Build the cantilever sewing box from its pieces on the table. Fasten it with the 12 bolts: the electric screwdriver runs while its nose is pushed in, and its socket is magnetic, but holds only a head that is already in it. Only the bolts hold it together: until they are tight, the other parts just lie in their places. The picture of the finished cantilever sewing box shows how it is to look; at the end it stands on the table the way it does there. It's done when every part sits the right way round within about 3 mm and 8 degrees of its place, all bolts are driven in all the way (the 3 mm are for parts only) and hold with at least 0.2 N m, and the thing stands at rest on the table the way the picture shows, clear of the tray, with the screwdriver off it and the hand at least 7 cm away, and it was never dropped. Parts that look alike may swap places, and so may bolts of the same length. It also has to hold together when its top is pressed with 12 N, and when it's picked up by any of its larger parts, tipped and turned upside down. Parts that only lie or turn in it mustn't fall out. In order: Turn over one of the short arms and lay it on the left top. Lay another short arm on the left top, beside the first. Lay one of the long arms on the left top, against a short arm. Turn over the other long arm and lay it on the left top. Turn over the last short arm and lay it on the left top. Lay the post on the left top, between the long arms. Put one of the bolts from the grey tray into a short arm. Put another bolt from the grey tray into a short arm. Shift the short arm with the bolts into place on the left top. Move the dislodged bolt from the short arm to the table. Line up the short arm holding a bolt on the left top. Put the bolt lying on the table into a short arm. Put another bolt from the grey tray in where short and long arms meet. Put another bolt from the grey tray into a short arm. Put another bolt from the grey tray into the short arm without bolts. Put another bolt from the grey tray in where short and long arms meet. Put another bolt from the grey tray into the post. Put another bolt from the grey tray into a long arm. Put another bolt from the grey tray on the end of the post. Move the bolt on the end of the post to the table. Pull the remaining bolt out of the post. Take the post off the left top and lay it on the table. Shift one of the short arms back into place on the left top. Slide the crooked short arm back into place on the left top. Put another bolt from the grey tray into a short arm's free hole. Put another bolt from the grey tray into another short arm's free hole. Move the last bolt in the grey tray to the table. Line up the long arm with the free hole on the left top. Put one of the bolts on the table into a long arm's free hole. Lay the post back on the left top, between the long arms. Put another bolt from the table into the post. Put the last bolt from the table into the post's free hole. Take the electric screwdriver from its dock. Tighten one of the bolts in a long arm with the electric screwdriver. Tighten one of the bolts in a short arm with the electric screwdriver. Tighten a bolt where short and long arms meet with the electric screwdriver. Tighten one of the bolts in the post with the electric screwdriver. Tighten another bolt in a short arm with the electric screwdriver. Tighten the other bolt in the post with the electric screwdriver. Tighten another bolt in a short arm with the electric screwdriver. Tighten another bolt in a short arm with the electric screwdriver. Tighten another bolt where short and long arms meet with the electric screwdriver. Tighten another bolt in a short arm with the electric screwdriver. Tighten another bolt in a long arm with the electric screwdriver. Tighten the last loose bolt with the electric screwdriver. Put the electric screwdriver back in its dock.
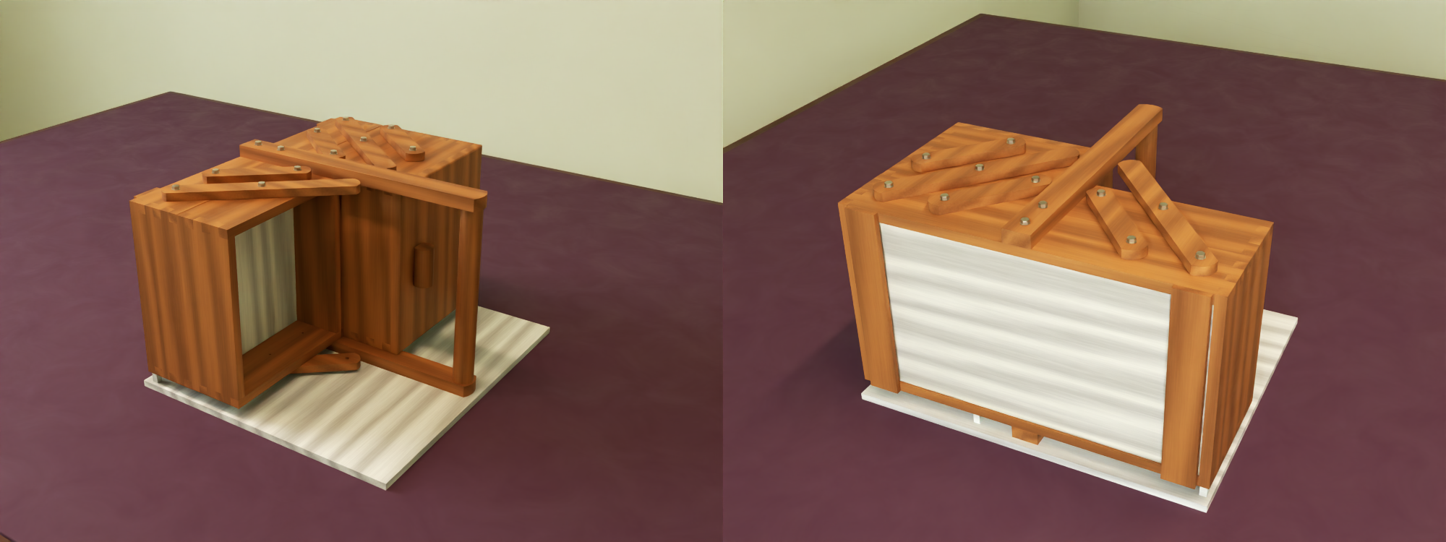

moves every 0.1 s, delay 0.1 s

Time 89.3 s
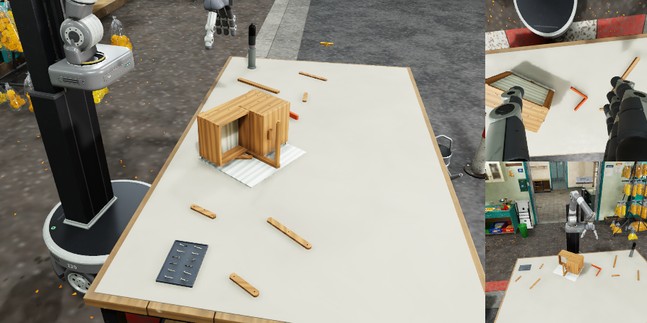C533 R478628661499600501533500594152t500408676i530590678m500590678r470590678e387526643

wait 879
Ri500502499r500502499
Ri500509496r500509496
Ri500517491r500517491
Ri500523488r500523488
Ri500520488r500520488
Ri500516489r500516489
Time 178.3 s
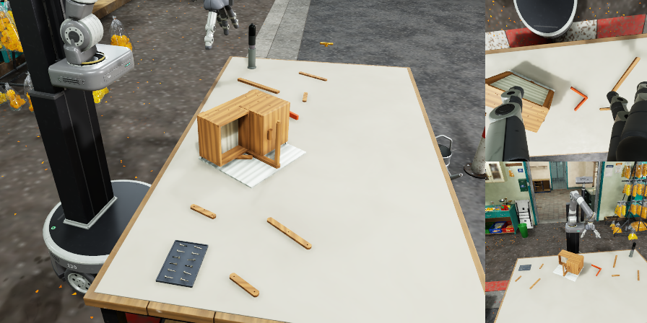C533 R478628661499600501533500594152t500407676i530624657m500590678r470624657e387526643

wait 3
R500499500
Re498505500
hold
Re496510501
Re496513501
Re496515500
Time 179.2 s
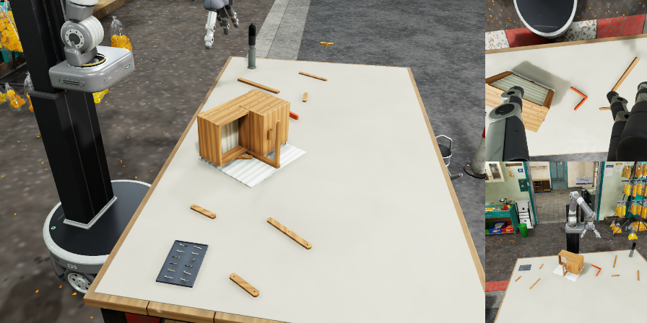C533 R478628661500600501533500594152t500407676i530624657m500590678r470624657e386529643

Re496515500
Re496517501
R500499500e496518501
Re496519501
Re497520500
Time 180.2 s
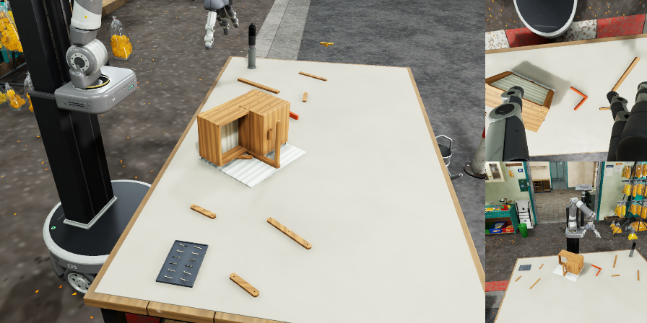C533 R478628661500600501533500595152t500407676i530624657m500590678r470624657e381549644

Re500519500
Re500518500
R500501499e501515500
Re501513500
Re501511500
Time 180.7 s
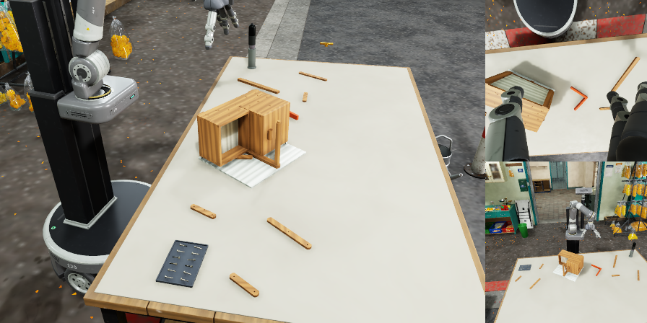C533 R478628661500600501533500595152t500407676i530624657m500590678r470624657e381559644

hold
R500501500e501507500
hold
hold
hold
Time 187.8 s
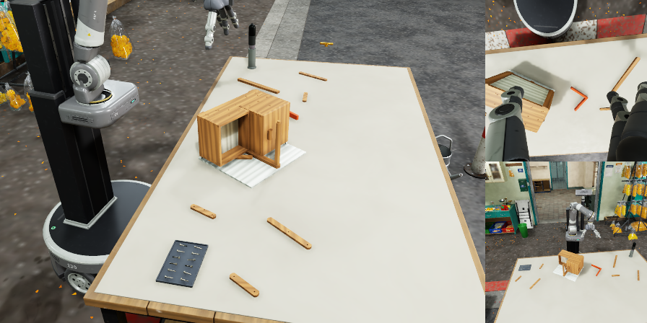C533 R478628661499600501533500594152t500407676i530624657m500590678r470624657e381563644

R499492497
R499490492t500505500m500495500
R498493483500501499500t500512500m500488500
R497499473500502498500
R497505464500502498500t500510499m500490499
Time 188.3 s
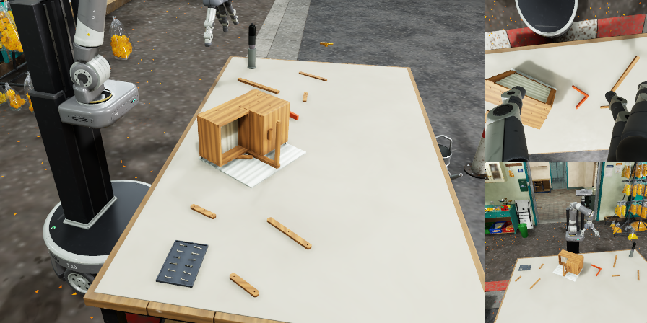C533 R478624657500600501533499594149t500413677i530624657m500585679r470624657e379563643

R497509458499502498500t500508499m500489499
R496512453499503498500t500507500m500489500
R495513452500503498500t500507500m500488500
R495513452499502498500t500507500m500487500
R496513453499502497500t500507500m500488500
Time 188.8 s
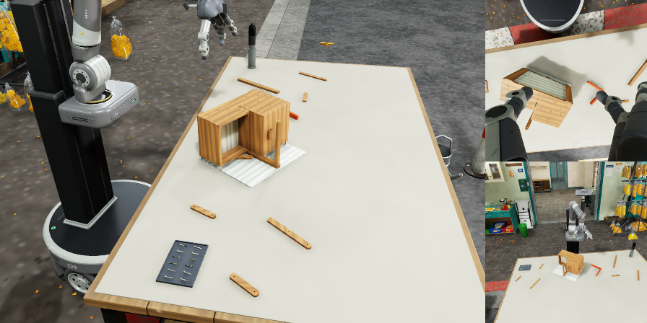C533 R475629633504600500538498593119t500426676i530624657m500567678r470624657e374562641

R496513453499503497500t500508500m500488500
R495514452499503498500t500508499m500488500
R496514452499503498500t500509499m500488496
R497513451499503497500t500509500m500488491
R497512451499502497500t500510500m500487484
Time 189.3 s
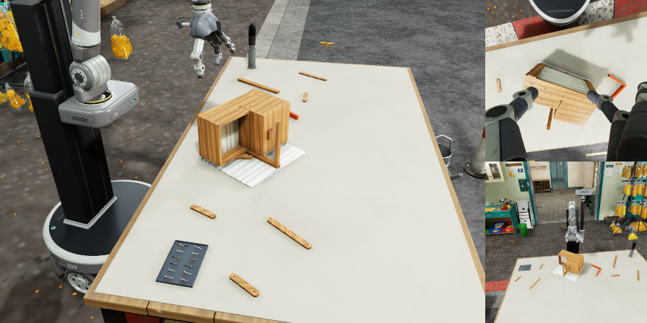C533 R473637607509600499542498591089t500436676i530624657m500548677r470624657e373562638

R496512452499502497500t500510500m500488486
R497512452498503497500t500510500m500489491
R498512452498503498500t500511494m500490496
R496512451499503498500t500512489m500494499
R495513452499503497500t500512485m500495499
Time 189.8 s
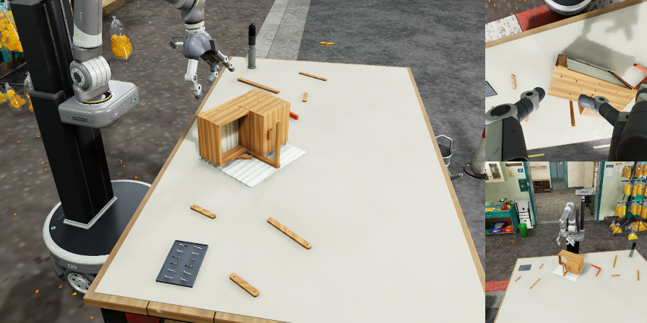C533 R471644579513599497546497589057t500450675i530624657m500530660r470624657e378563631

R494513451498502497500t500513486m500497500
R495513452498502497500t500510491
R496514453499503497500t500508496
R496513453499503497500t500506499
R496514454498503497500t500505501
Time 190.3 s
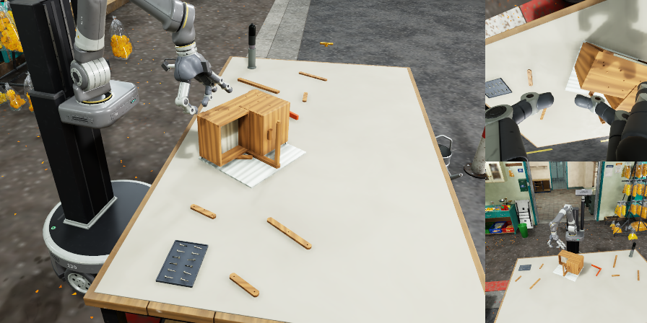C533 R469652552517598495550496586033t500468657i530624657m500525660r470624657e384567621

R496516456498502497500t500504501m500499500
R497521460499502498500t500505499i500498502m500496498r500498502
R497528464499502498500t500507498i500493506m500491496r500493506
R497536472t500508497m500489495
R496542479499501498500t500499501i500502498m500503502r500502498
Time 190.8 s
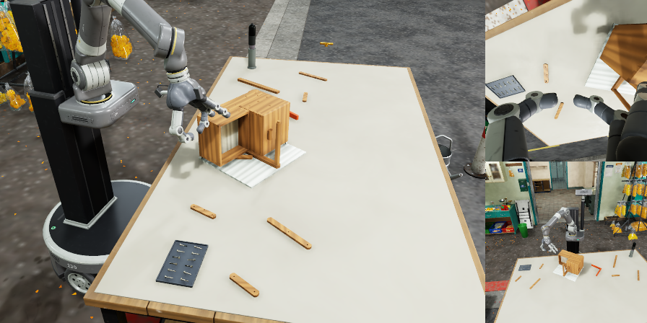C533 R466663528521598493554495584023t500475657i530623659m500521658r470623659e390574607

R497546482
R498547483499501499500
R499547484498501499500
R500546486499501498500
R499540488
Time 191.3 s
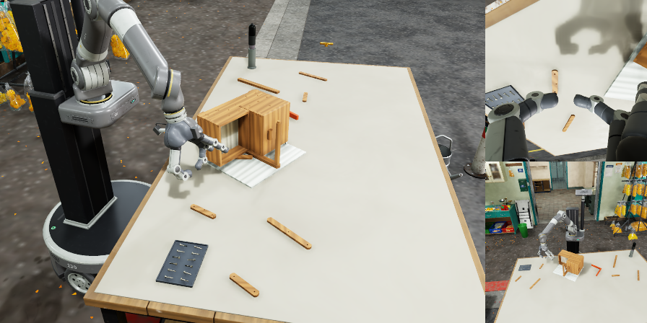C533 R465688517522597491555495583026t500474658i530624657m500523660r470624657e395582596

R499533491499501499500
R500523495
R500513498
R500506499
hold
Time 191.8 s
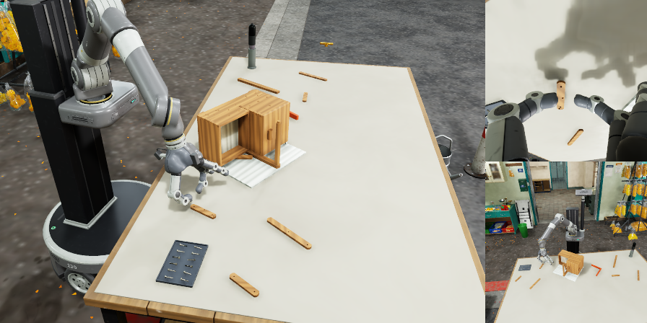C533 R464704512523597490556495582026t500474658i530624657m500524660r470624657e398589589

hold
hold
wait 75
R499501500
R499502499
R497506498
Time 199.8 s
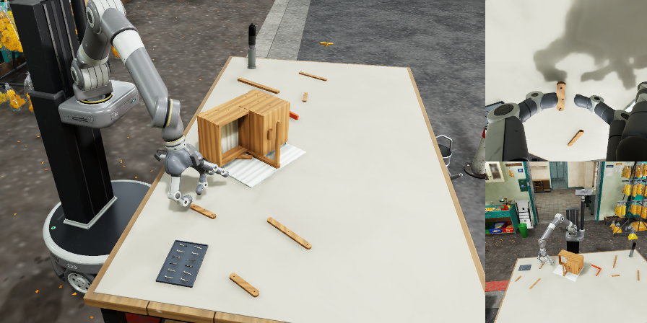C533 R464705512524597490556495583026t500474658i530624657m500524660r470624657e398589589

R496510498
R496513498500499500500
R497513499
R498510499
R500506499
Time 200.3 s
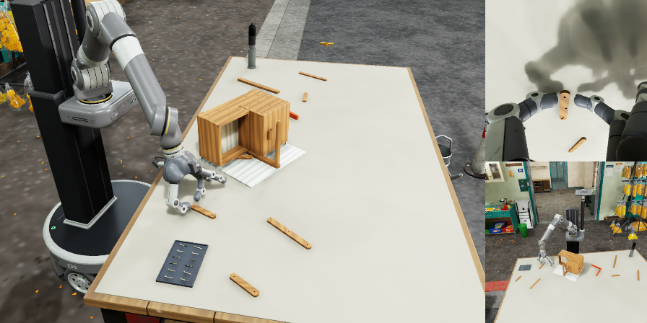C533 R463711511524597490555495583026t500474658i530624657m500524660r470624657e398591586

R500503500
hold
hold
Rt500506500m500495500
hold
Rm500495500
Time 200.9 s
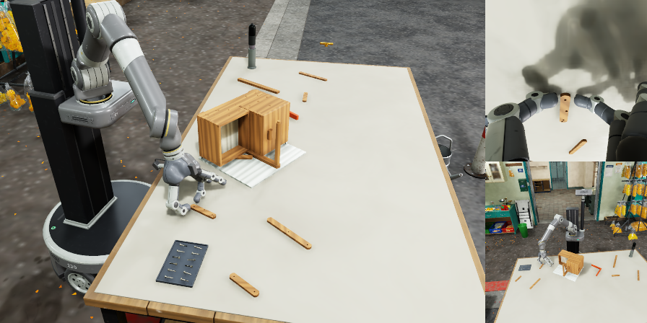C533 R463712511524597490556495583025t500475658i530624657m500523660r470624657e398592586

Rt500504500m500495500
Rm500495500
Rt500503500m500495500
Rt500503500m500495500
Rt500499500m500499500
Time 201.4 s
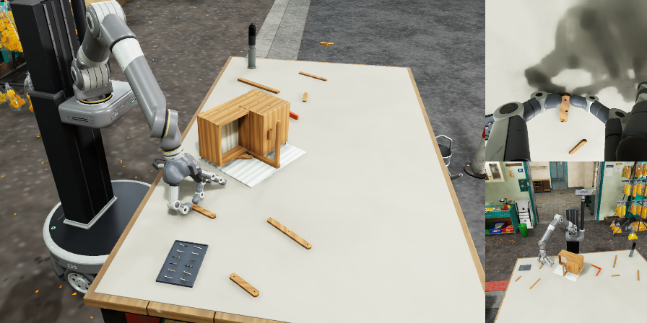C533 R463712511524597490556495583011t500481658i530624657m500515661r470624657e398592586

Rt500500499i500497502m500498499r500497502
R500501500i500495504m500498498r500495504
Rt500502499i500494505m500497499r500494505
Rm500497499
Ri500496503r500496503
Ri500497502r500497502
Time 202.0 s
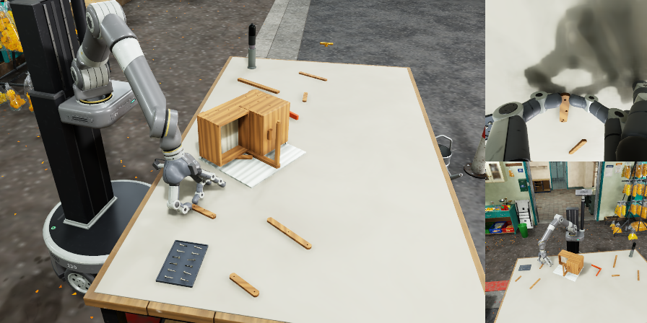C533 R463712511524597490556495583011t500481658i530618662m500515660r470618662e398592586

hold
R500500500i500498501r500499501
R500498500
R500492500i500499501
R501486500500501500500
R502482502501503501500
R502480503502506503500
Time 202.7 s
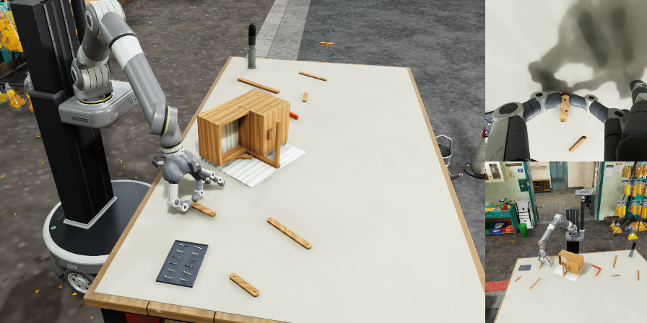C533 R463709511524597490556495583011t500481658i530616664m500515661r470616664e397591587

R502481506504510505500
R503483509505513506500
R503485509505515506500
R502485509506515506500
R502485509507515506500
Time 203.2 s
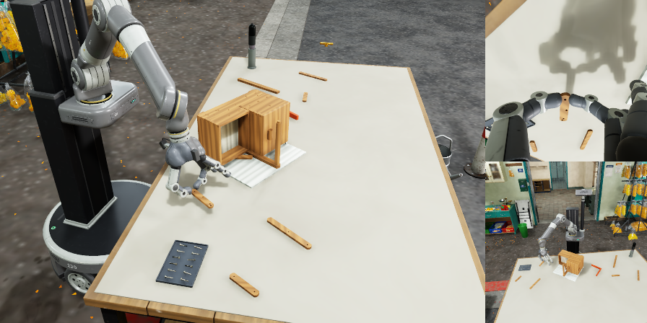C533 R464699515514599493572494569011t500481658i530616664m500515661r470616664e402589592

R502487508507515506500
R503490508508515505500
R504492507509515505500
R505495506509514505500
R505498506509514504500
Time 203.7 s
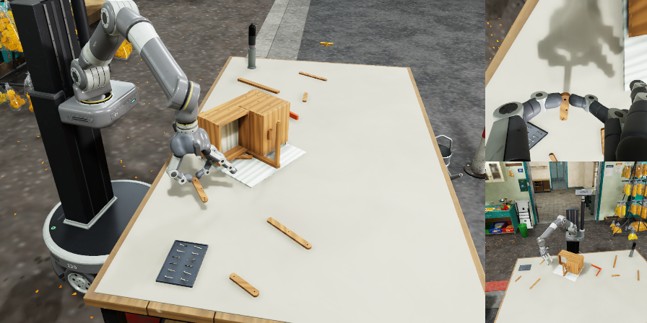C533 R465692520504600505590494544011t500481658i530616664m500515661r470616664e408593593

R505499505510514503500
R505499504510514503500
R505500504511514503500
R505500505511515502500
R505500504510515501500
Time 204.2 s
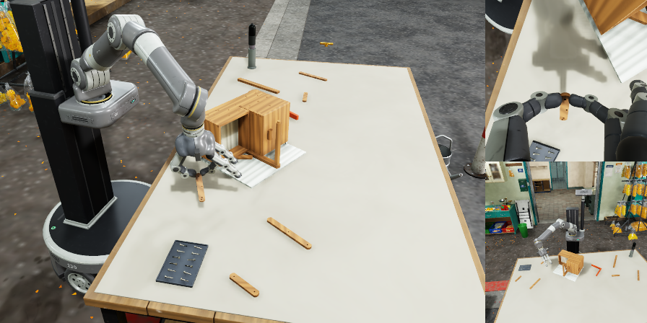C533 R469691523501597523599495516011t500481658i530616664m500514661r470616664e412603586

R505500505510514500500
R504500505511514499500
R504500505511514499500
R504500504510514499500
R505500505510514498500
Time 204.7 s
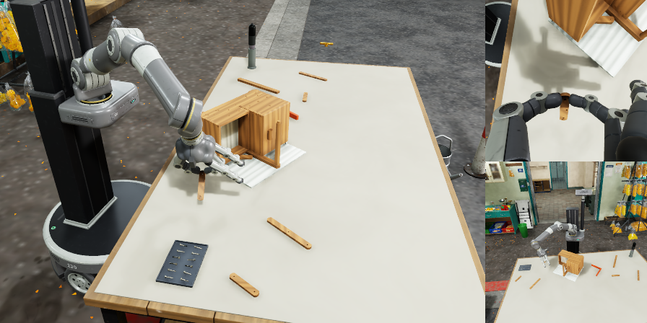C533 R472690526510591541599495487011t500481658i530616664m500514661r470616664e412611579

R504499506511514497500
R503500505510514497500
R504500505510515496500
R504499505510515495500
R503499505509514495500
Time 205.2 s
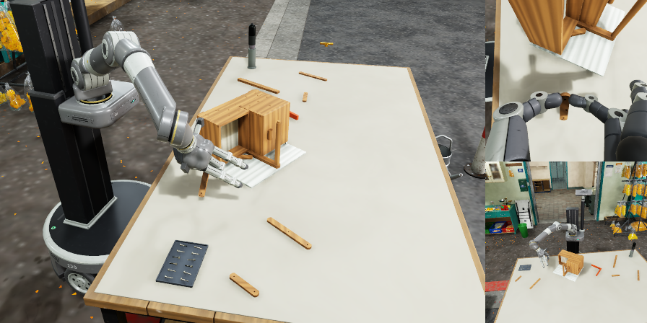C533 R475690529527581552591496459011t500481658i530616664m500514661r470616664e408611576

R504500505507512496500
R503500504506510497500
R501500503504507497500
R500500501502504498500
hold
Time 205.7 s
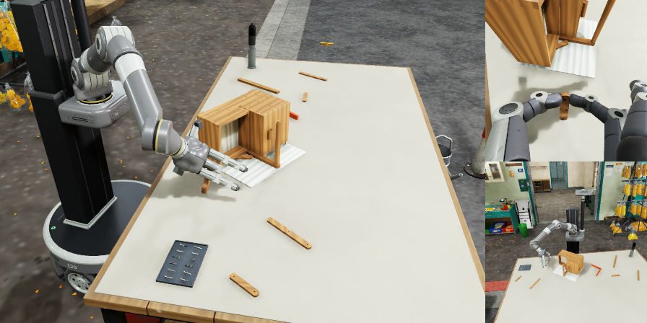C533 R477690531544571555580496440011t500481658i530616664m500514661r470616664e404607576

R500500500
hold
hold
hold
Re468499481
hold
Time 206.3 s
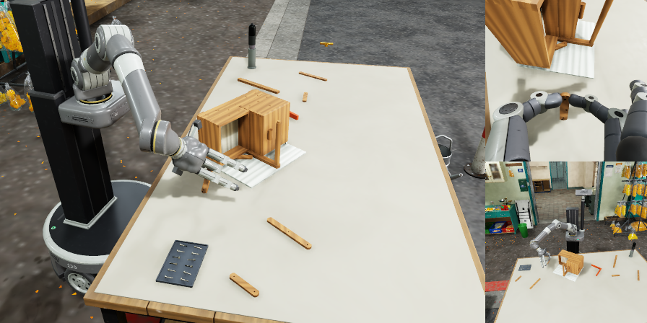C533 R477690531545571555580496439011t500481658i530616664m500514661r470616664e404607576

hold
hold
hold
R500500500
hold
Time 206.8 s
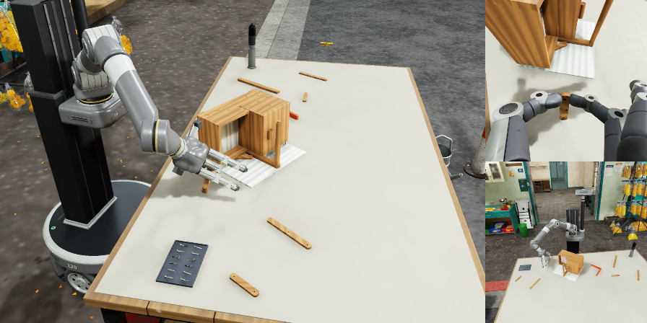C533 R477690531545571555579496439011t500481658i530616664m500514661r470616664e396606572

hold
hold
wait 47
R500500500501500499500
R500500500503500498500
R499500499506500496500
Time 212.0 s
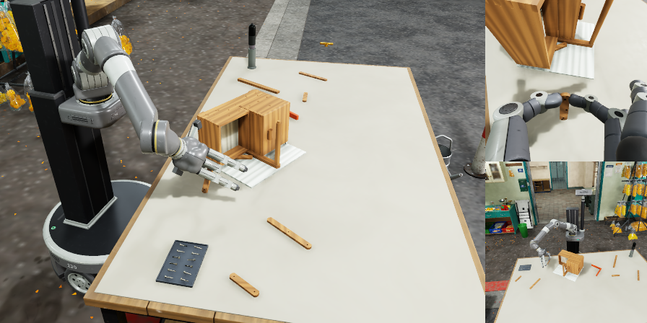C533 R477689531546569555579496439011t500481658i530616664m500514661r470616664e396607571

R499501499509500494500
R499500499512500492500
R500500499514500490500
R499501497514500490500
R498503496512500492500
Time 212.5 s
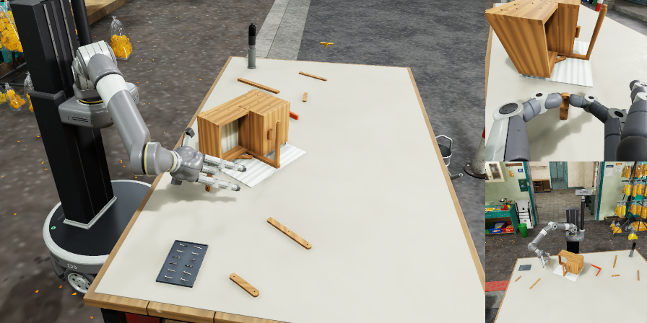C533 R477689530554550568579497439010t500481658i530616664m500514661r470616664e392617564

R495504493508500495500
R492505489504501497500
R489504485500501499500
R487504483497500502500
R487502481493500505500
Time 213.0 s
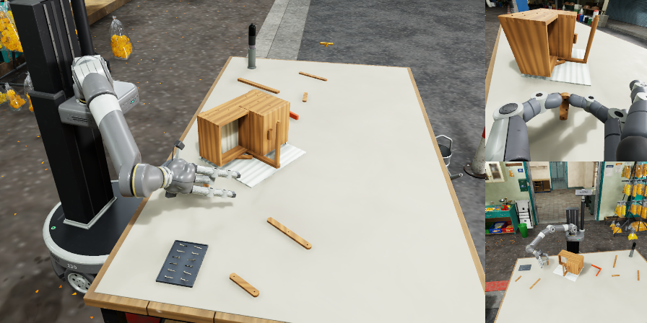C533 R472691524558540571579497438010t500481658i530616664m500514661r470616664e389628558

R487502481489500508500
R490503485487500509500
R493503489487500510500
R494504491486500510500
R495504492485500510500
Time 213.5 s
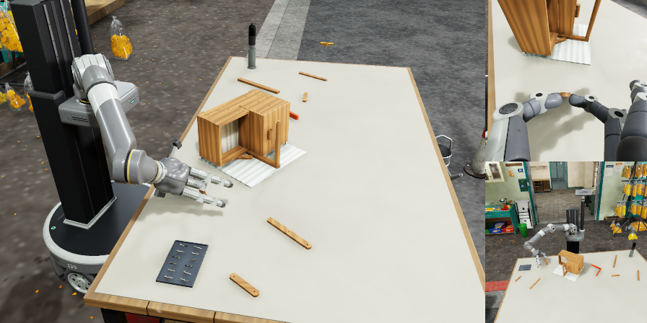C533 R466693516549563560579497439011t500481658i530616664m500515661r470616664e390625559

R494505493485500510500
R495506494486500510500
R496507493486500510500
R497507494485499510500
R497508495485499510500
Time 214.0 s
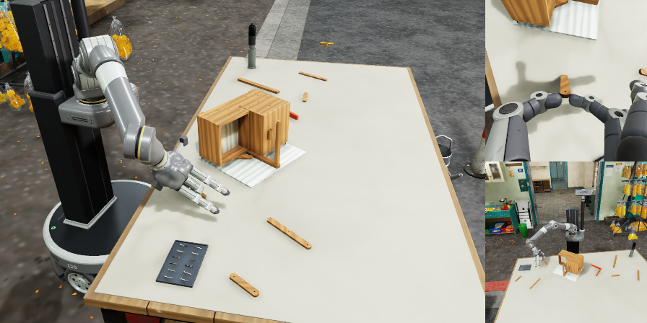C533 R463697511535585540580495440011t500481658i530616664m500515661r470616664e394612567

R497508495485500510500
R496510495485500511500
R497511496485500511500
R498512497485500510500
R498513497486500509500
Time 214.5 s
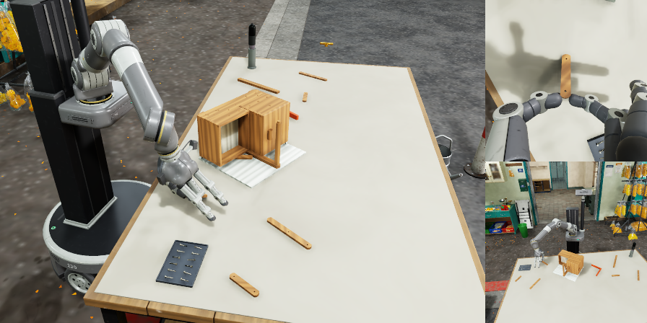C533 R461703508517597515581495442011t500481658i530616664m500515661r470616664e401603577

R498514497488500509500
R499514498490500507500
R500512499494500504500
R499509500497500502500
R500505500
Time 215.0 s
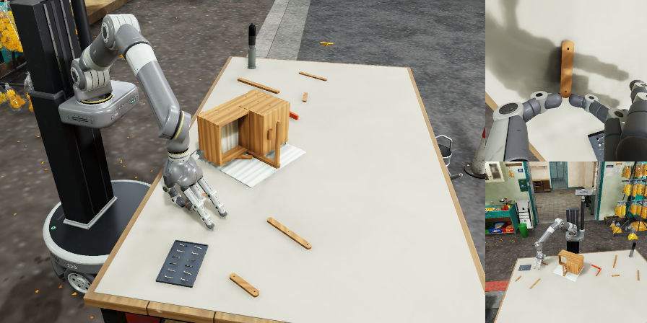C533 R460710506505600498582495442011t500481658i530616664m500515661r470616664e408601584

R500502501
hold
hold
hold
hold
Re490499493
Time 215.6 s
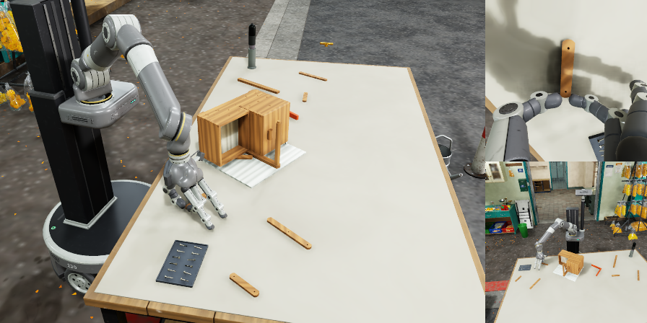C533 R460711506505600497582495442011t500481658i530616664m500515661r470616664e409601585

hold
hold
hold
hold
hold
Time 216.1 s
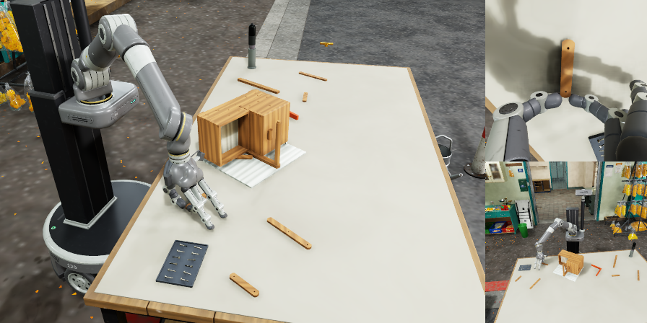C533 R460711506505600497582495443011t500481658i530616664m500515661r470616664e406601583

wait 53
Rt500501499m500498499
Rt500501500m500499500
Rt500498500m500501500
Rt500497500m500503500
Rt500495500m500505500
Ri500504497m500507500r500504497
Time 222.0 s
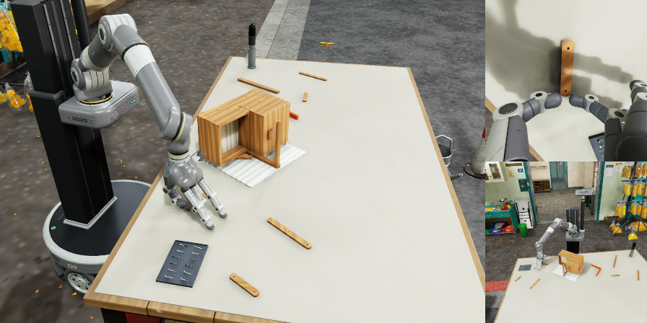C533 R460711506505600497582495442013t500480658i530616664m500515661r470616664e406601583

Ri500506495r500506495
Ri500507494r500507494
Ri500506496r500506495
Rm500500499
hold
